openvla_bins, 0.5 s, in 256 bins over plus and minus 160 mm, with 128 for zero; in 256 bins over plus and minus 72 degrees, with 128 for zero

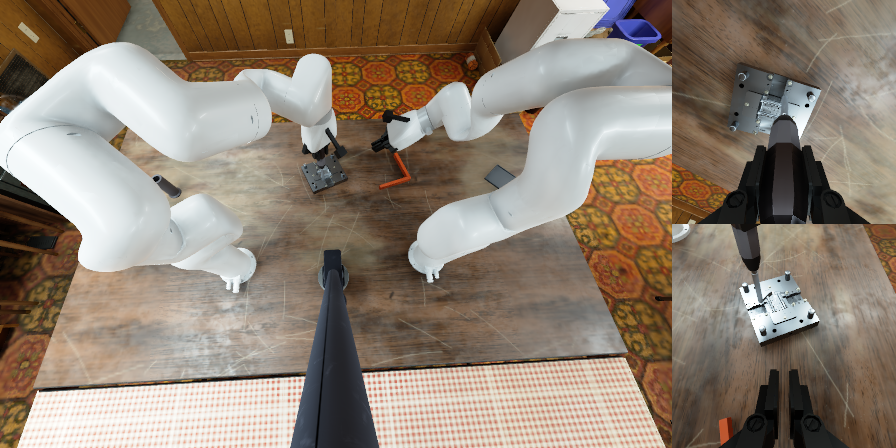R 152 -277 786, -77 27 59, -5 -93 36, 8. L -51 -237 723, -2 32 95, -73 64 -23, 29. Camera 782, 0 -36 -93

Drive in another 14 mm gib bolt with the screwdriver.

128 128 128 128 128 128 26 128 128 128 128 128 128 1
